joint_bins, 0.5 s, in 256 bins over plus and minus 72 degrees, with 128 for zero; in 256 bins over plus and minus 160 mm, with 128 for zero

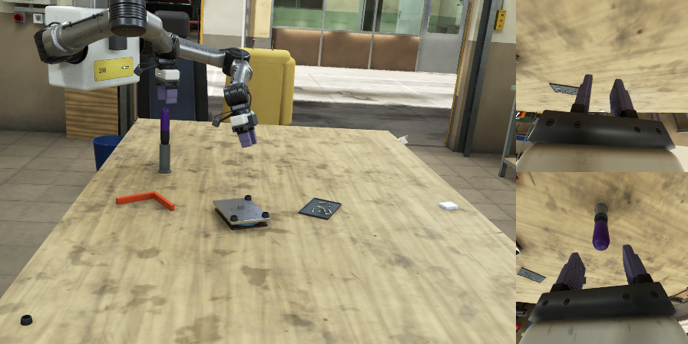R joints 110 13 -107 128 -82 69 52, 313 9 271, 0 1 -100, -86 51 1, 62. L joints 79 28 -97 93 60 -72 74, 594 110 137, 34 1 -94, -5 100 0, 31. Torso joints 340. Base. Camera 1437 -1560 633, -41 86 -31, 89 45 6

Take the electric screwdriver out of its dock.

122 127 121 130 117 125 132 146 128 128 128 128 128 128 128 84 128 128 128 128
